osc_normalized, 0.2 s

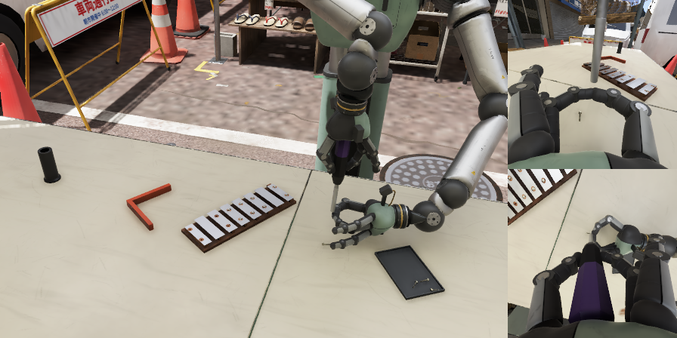R 590 27 221, -5 -4 -100, -53 85 -1, 21, tips 0 -22 144, 23 87 142, 0 17 145, -23 78 145. L 592 22 76, 29 -96 0, -96 -29 0, 0, tips 0 7 128, 23 -78 145, 0 -3 130, -23 -78 145. Base. Camera 1503 81 808, -80 -23 -56, -28 96 1

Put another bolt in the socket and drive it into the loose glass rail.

[0.000, 0.000, 0.000, 0.000, 0.000, 0.000, 0.89, 0.000, 0.000, 0.000, 0.000, 0.000, 0.000, 0.000, 0.000, 0.000, 0.000, 0.000, 0.000, 0.000, 0.000, 0.000, 0.000, 0.000, 0.000, 1.00, 0.000, 0.000, 0.000, 0.000, 0.000, 0.000, 0.000, 0.000, 0.000, 0.000, 0.000, 0.000, 0.000, 0.000, 0.000]
